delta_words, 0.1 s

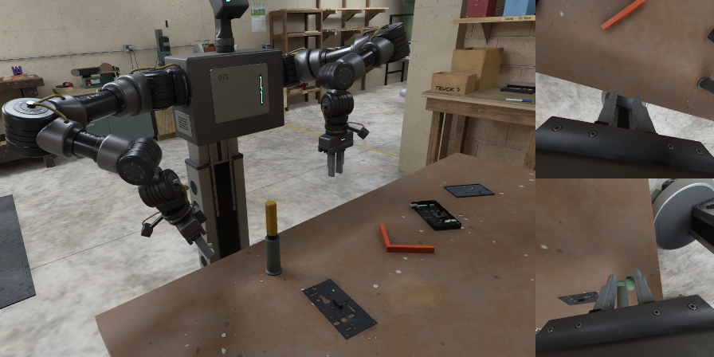R -181 514 770, 36 92 17, -48 2 88, 29. L 192 423 1038, 0 100 0, -75 1 -66, 27. Base. Camera 624, -2 39 92, 100 5 0

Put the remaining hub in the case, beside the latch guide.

R right 16 up 21 away 54 tipaway 4 tipright 8 close 5 L left 5 down 10 near 1 ccw 1 B500500500
